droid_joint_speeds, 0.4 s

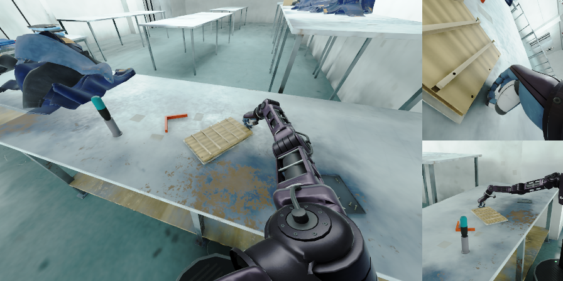R joints 46 54 -14 39 64 -58 -45, 530 -577 -1, 1 -15 -99, 100 7 0, 0, tips 15 33 90, 16 44 91, 6 37 58, -8 35 51, -18 33 46. Torso joints 551. Base. Head -34 44. Camera 119 -49 515, 59 -40 -70, -56 -83 0

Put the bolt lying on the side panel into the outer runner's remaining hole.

[0.03, 0.04, 0.13, 0.17, -0.14, -0.20, 0.11, 1.00, 0.000, 0.000, 0.000, 0.000, 0.000, 0.000, 0.000, 0.000, 0.003, 0.000, 0.000, 0.000, 0.000, 0.000, 0.003, -0.001, 0.000, 0.000, 0.000, 0.00, 0.00]
